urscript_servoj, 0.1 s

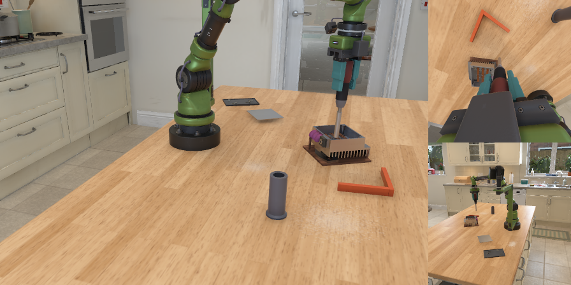R joints 31 27 28 73 -44 101 7, 451 -102 249, -2 0 -100, -67 -74 1, 35. Camera 464 -1164 485, -30 88 -36, 95 32 0
servoj([0.5497, 0.4732, 0.4970, 1.2814, -0.7693, 1.7614, 0.1148])
rq_move(161)

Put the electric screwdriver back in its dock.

servoj([0.5999, 0.4495, 0.4316, 1.2933, -0.7386, 1.7660, 0.2497])
rq_move(254)
